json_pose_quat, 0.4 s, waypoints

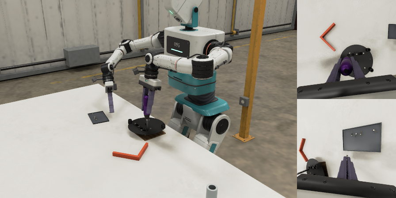R 462 -208 47, 15 46 -88, -31 -82 -48, 2. L 409 103 157, 17 1 -98, 5 -100 0, 33. Base. Camera 1081 1237 751, -48 -79 -38, -85 52 -2
{"right": {"position": [0.462, -0.208, 0.047], "rotation": [0.247, -0.953, 0.169, -0.033], "gripper": 0.002}, "left": {"position": [0.409, 0.103, 0.157], "rotation": [0.003, -0.996, -0.023, -0.087], "gripper": 0.033}, "base": [0.000, 0.000, 0.000]}

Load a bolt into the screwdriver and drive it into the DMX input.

{"right": {"position": [0.431, -0.170, 0.055], "rotation": [0.371, -0.911, -0.092, -0.156], "gripper": 0.000}, "left": {"position": [0.407, 0.094, 0.182], "rotation": [0.002, -0.996, -0.023, -0.087], "gripper": 0.023}}
